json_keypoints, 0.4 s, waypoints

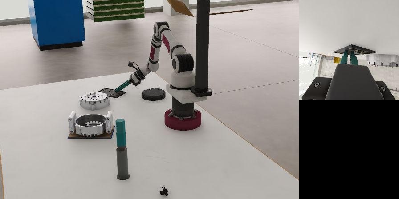R 162 -517 777, 77 -30 -57, 36 93 0, 8. Camera 748 1583 1561, -32 -87 -36, -93 36 -2
{"arm": {"points": [69.9, -480.6, 845.3, 156.8, -529.8, 777.2, 167.0, -503.6, 777.2]}}

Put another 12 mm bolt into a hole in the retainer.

{"arm": {"points": [69.9, -480.7, 867.8, 158.1, -526.1, 799.5, 165.5, -507.4, 799.5]}}
